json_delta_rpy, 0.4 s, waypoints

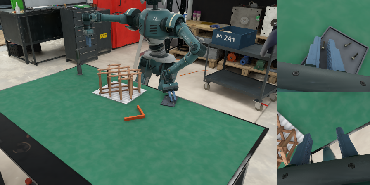R 441 -339 301, 1 0 -100, -35 -94 0, 46. L 348 416 27, 50 64 -58, 72 -68 -13, 13. Base. Camera 1646 1191 821, -69 -58 -44, -64 76 1

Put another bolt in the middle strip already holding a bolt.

{"right": {"position": {"x": -0.1, "y": -0.1, "z": -0.2}}, "left": {"position": {"x": 1.4, "y": -0.4, "z": -10.9}, "rotation": {"roll": 0.0, "pitch": 0.0, "yaw": 0.1}}, "base": {"forward": 0.0, "left": 0.2, "turn_left": 0.0}}
